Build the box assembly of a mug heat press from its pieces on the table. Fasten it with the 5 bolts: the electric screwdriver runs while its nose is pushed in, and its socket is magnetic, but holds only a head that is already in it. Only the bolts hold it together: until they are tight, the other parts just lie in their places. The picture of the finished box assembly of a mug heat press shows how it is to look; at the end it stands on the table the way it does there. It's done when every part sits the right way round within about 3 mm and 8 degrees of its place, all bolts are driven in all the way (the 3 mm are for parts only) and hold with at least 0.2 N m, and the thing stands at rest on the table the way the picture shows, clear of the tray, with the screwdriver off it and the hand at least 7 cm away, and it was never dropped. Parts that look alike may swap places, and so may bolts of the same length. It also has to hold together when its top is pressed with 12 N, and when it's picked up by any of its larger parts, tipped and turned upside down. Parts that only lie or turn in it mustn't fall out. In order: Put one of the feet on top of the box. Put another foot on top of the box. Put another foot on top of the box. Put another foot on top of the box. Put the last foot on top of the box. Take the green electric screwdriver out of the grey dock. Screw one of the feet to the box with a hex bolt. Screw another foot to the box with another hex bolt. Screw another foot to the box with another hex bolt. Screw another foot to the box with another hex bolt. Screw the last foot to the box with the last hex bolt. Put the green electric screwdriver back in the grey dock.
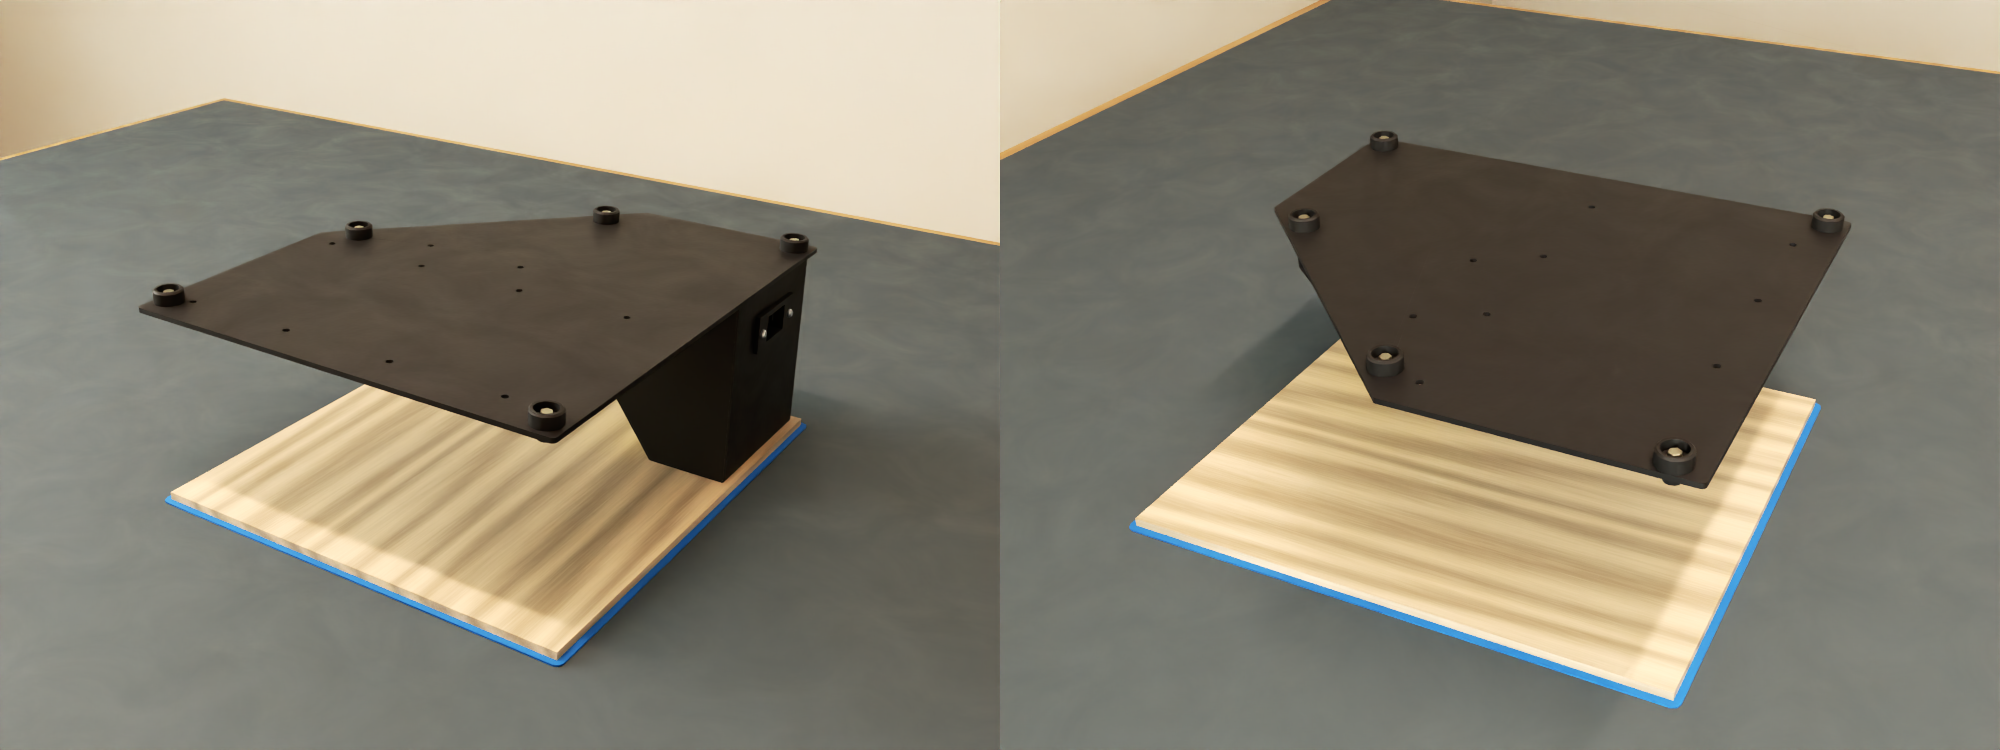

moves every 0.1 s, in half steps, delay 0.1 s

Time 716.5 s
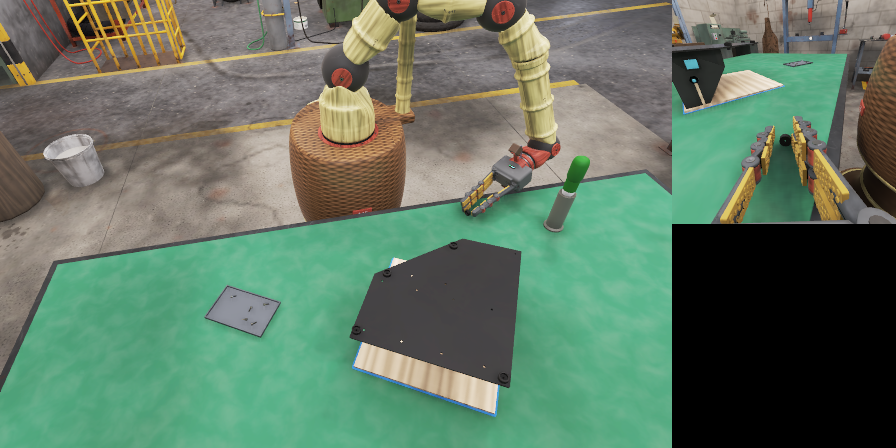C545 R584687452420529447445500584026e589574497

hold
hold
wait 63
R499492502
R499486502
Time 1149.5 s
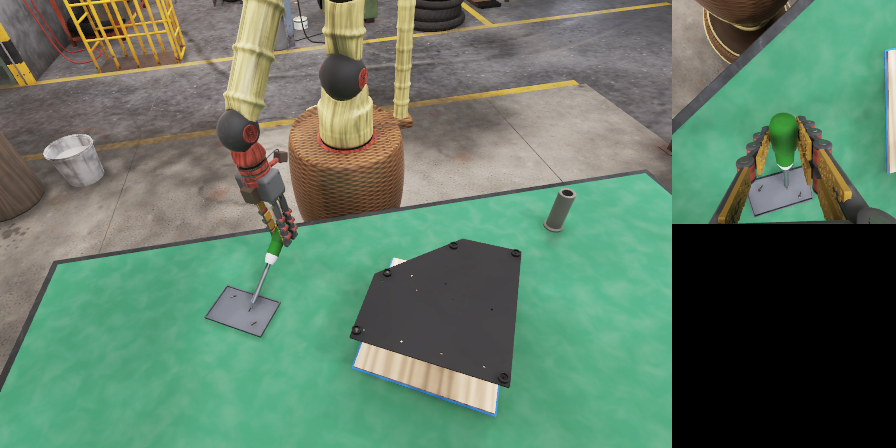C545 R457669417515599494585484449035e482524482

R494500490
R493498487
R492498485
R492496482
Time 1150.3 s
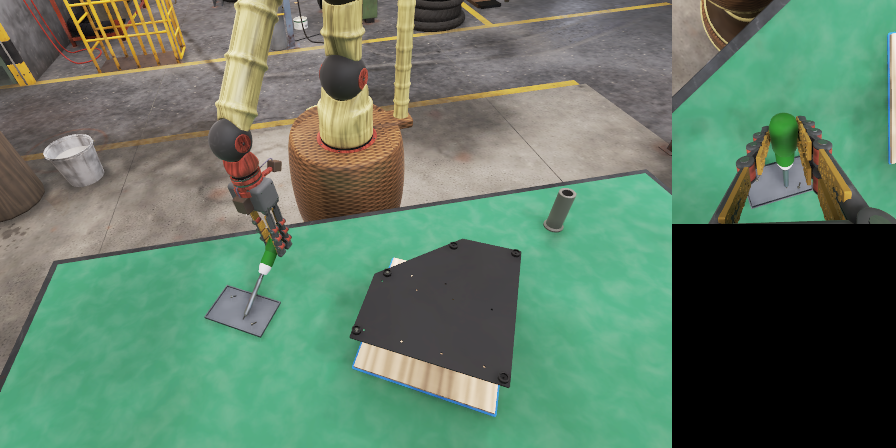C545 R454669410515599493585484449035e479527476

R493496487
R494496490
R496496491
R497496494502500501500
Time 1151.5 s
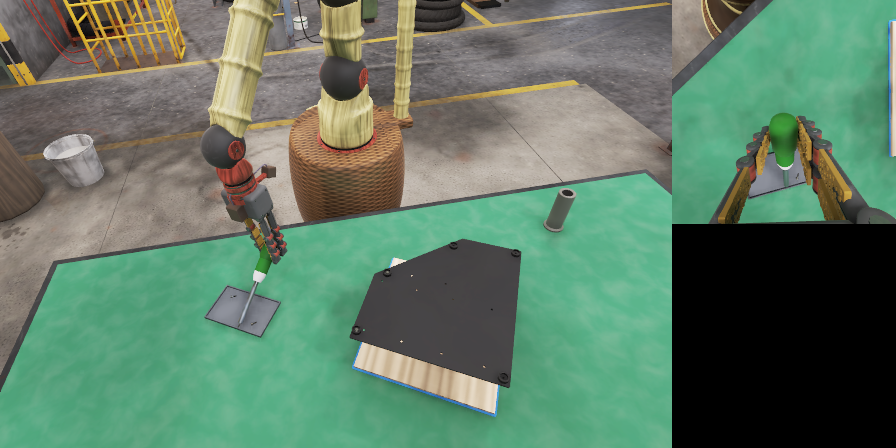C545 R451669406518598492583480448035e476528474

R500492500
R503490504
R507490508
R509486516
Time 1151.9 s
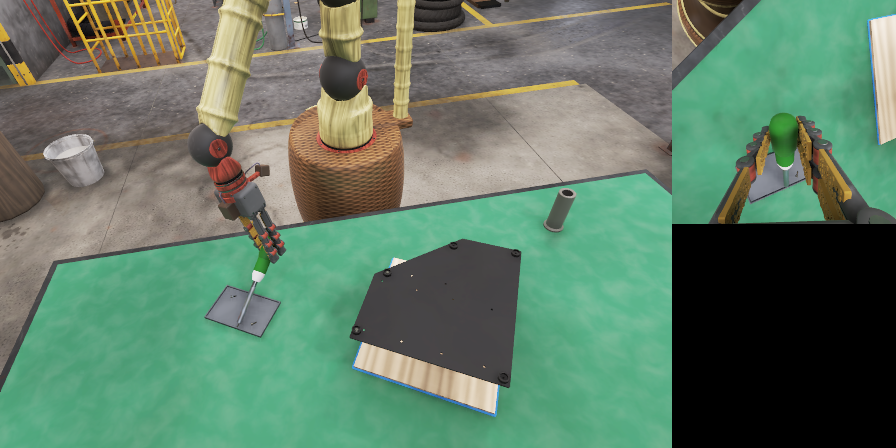C545 R451668406524597489580474445035e476528475

R511486522498502499500
R511486522
R511490522500500500500
hold
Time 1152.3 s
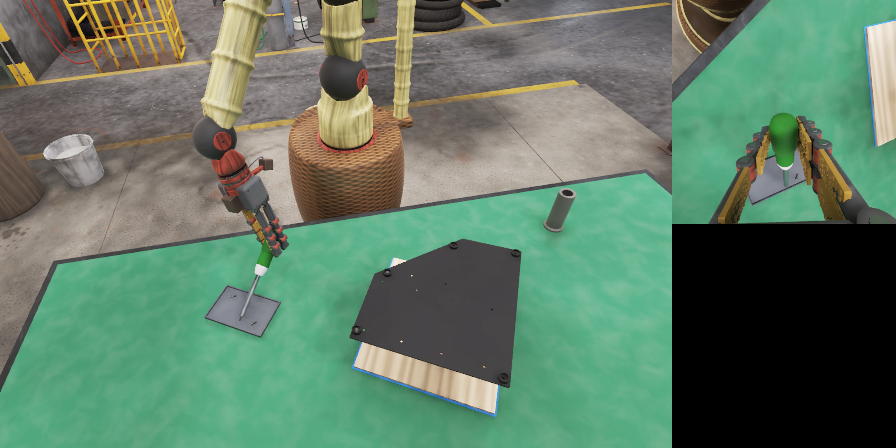C545 R453666410524596488579473445035e478526479

hold
hold
R501494503
hold
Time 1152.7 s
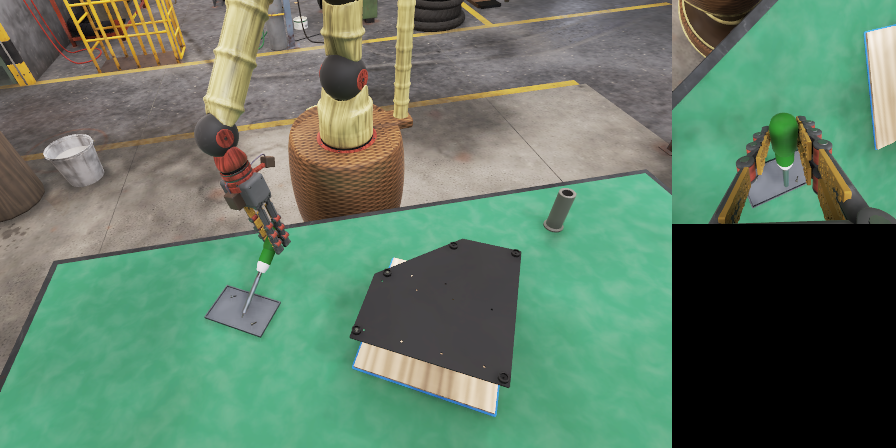C545 R454666410524596489579474445035e478526479

hold
hold
R502496501
hold
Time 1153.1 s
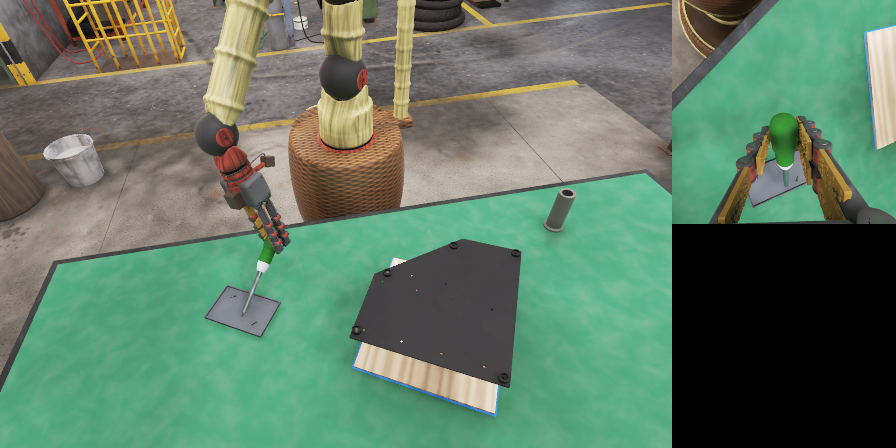C545 R454666410524596488579474445035e478526479

hold
hold
hold
hold
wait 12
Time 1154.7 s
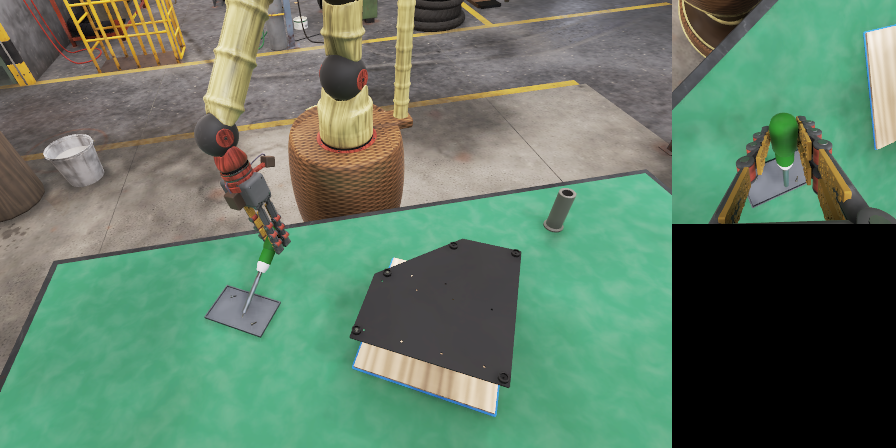C545 R454666410524596488579474445035e478526479

hold
hold
hold
hold
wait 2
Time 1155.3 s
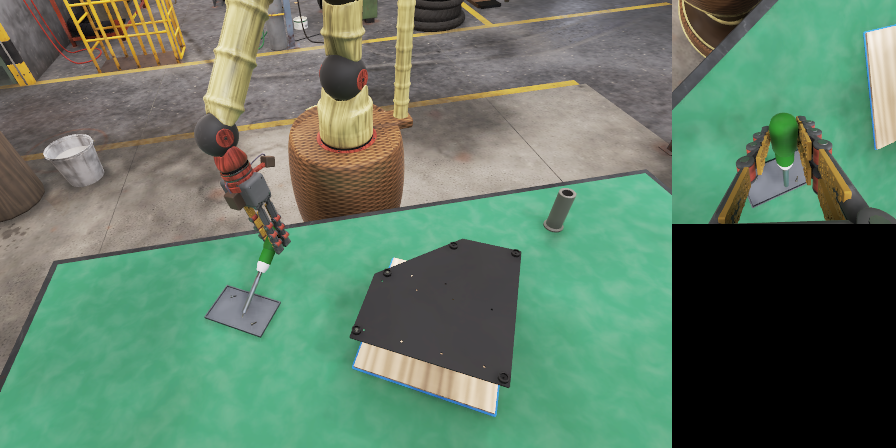C545 R454666410524596488579474445035e478526479

hold
hold
hold
hold
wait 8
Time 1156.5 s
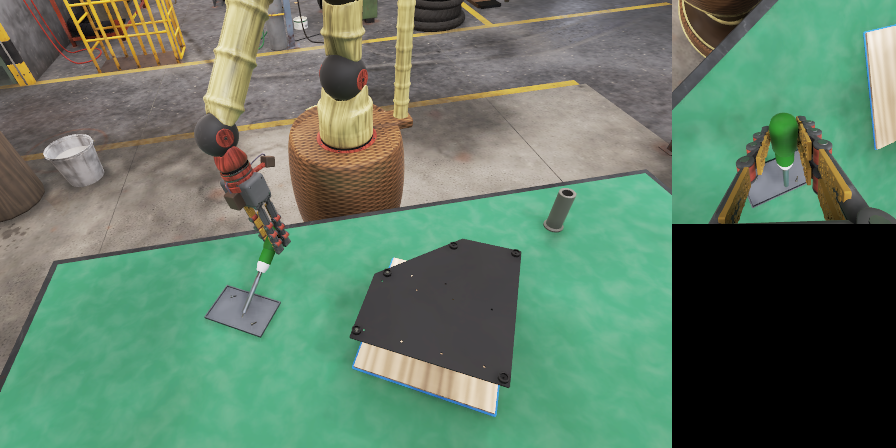C545 R454666410524596488579474445035e478526479

hold
hold
hold
hold
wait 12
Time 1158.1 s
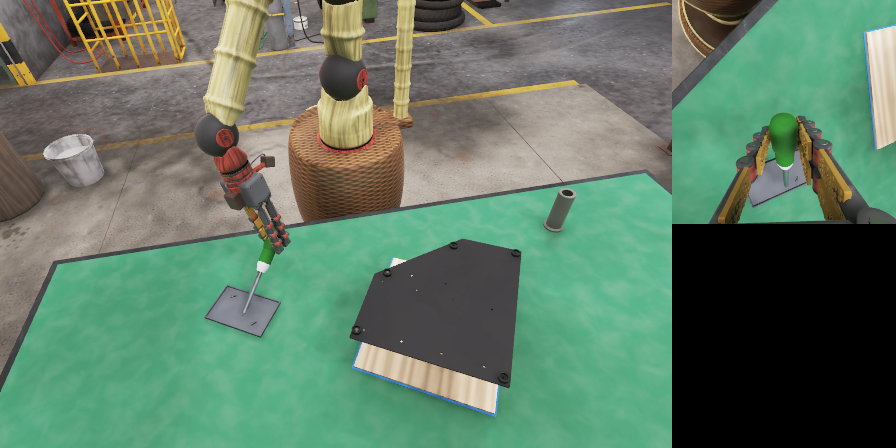C545 R454666410524596488579474445035e478526479

hold
hold
hold
hold
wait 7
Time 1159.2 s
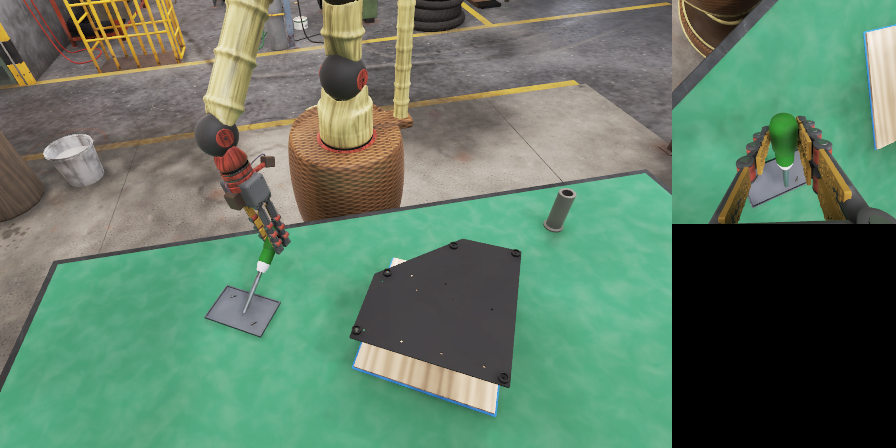C545 R454666410524596488579474445035e478526479

hold
hold
hold
hold
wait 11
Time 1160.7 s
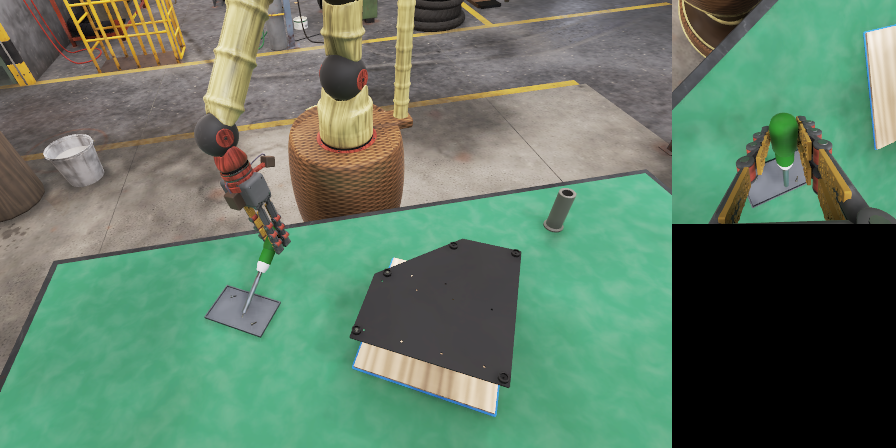C545 R454666410524596488579474445035e478526479

hold
hold
hold
hold
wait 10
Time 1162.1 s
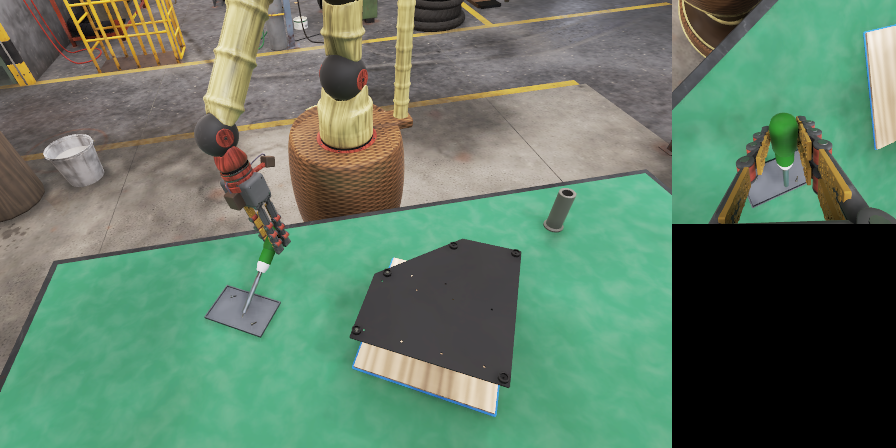C545 R454666410524596488579474445035e478526479

hold
hold
hold
hold
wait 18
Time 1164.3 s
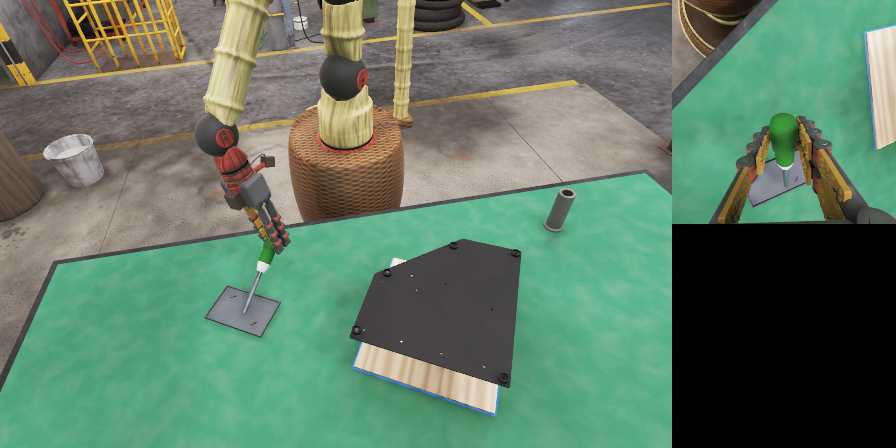C545 R454666410524596488579474445035e478526479

hold
hold
hold
hold
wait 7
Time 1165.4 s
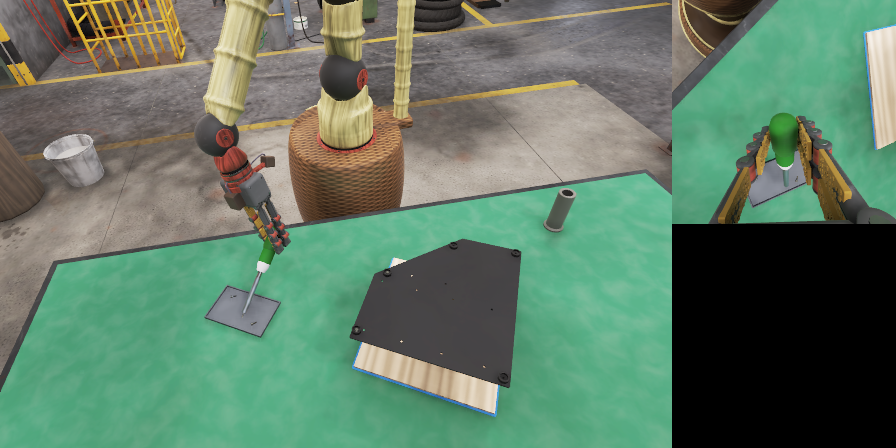C545 R454666410524596488579474445035e478526479

hold
hold
hold
hold
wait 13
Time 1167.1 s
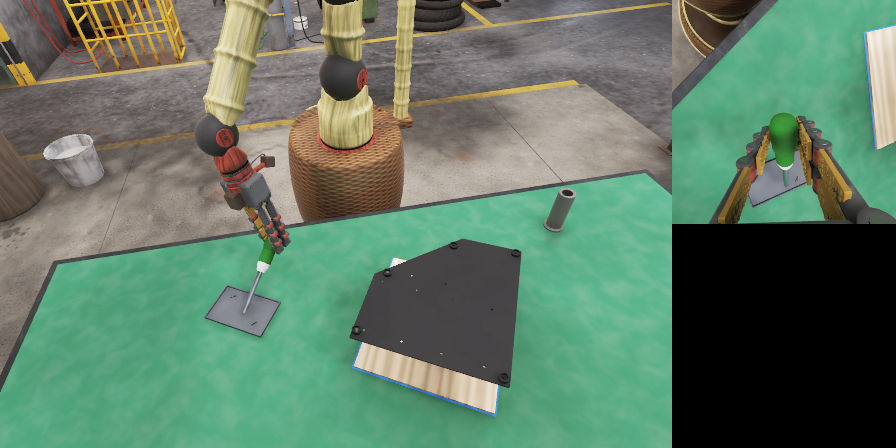C545 R454666410524596488579474445035e478526479

hold
hold
hold
hold
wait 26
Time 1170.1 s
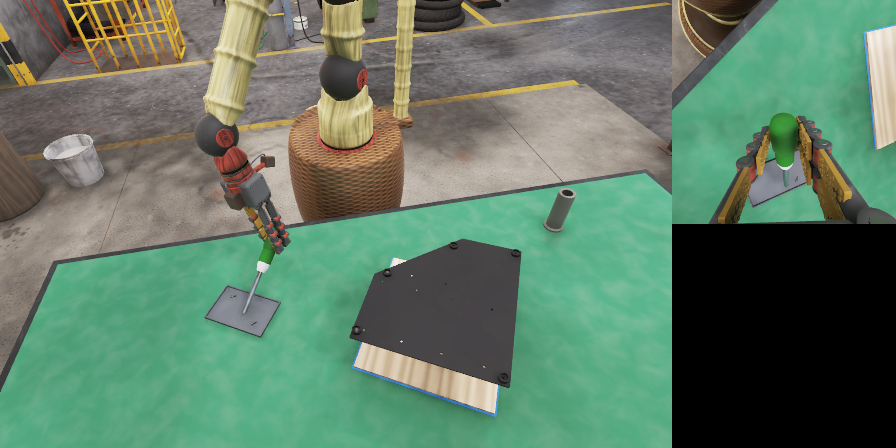C545 R454666410524596488579474445035e478526479

hold
hold
hold
hold
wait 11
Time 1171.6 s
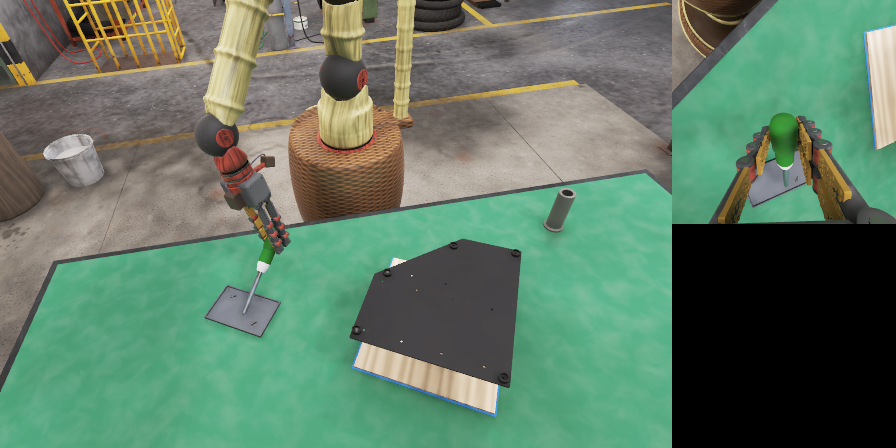C545 R454666410524596488579474445035e478526479

hold
hold
hold
hold
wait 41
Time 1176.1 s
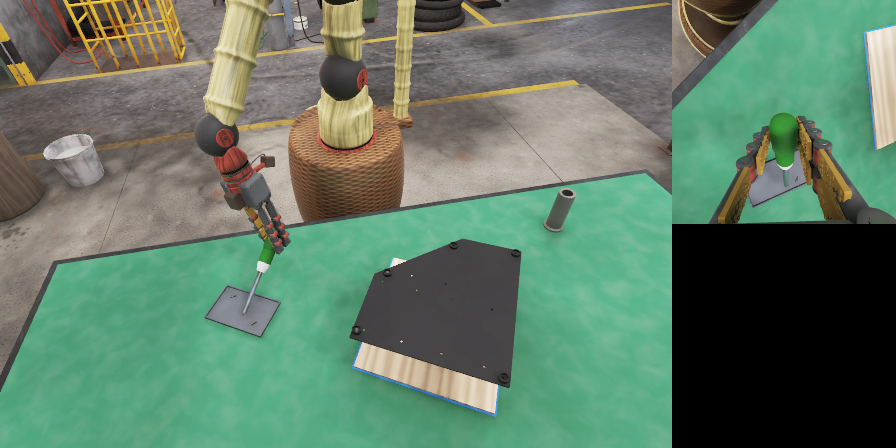C545 R454666410524596488579474445035e478526479

hold
hold
hold
hold
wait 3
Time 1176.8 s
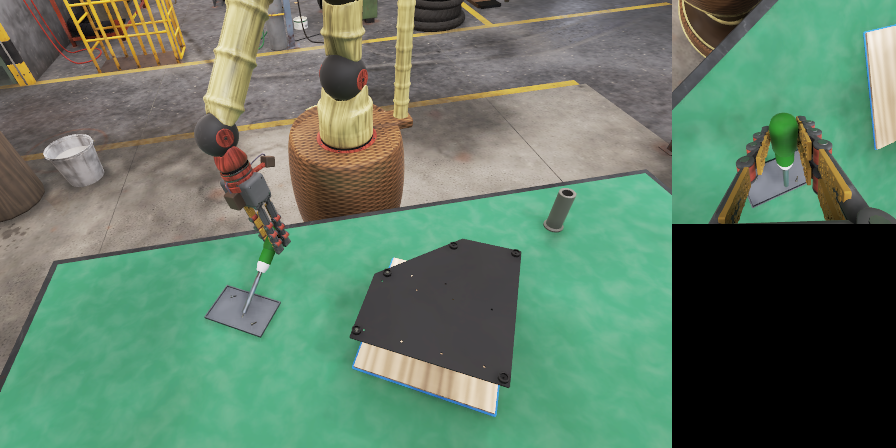C545 R454666410524596488579474445035e478526479

hold
hold
hold
hold
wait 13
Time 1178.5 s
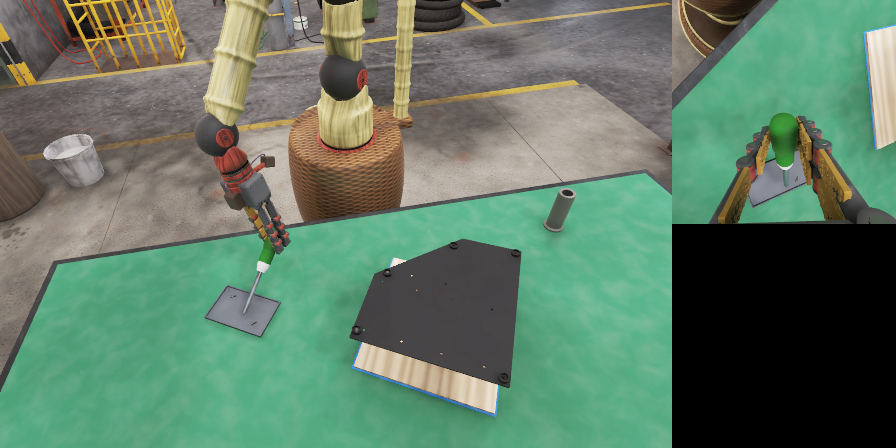C545 R454666410524596488579474445035e478526479

hold
hold
hold
hold
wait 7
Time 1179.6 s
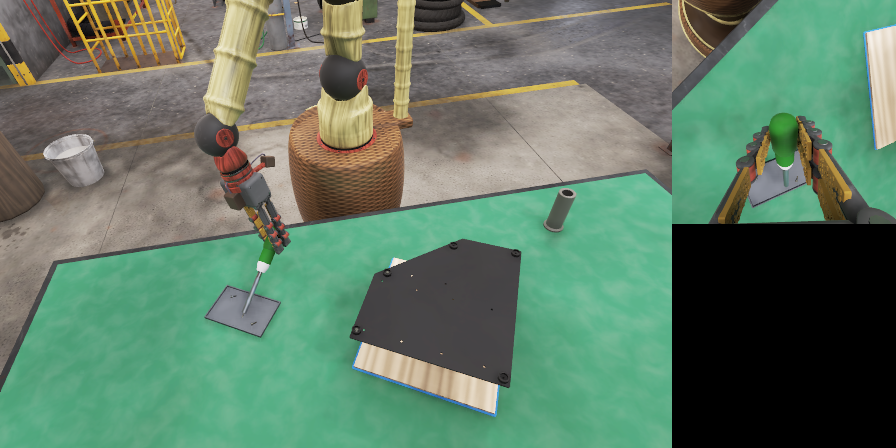C545 R454666410524596488579474445035e478526479

hold
hold
hold
hold
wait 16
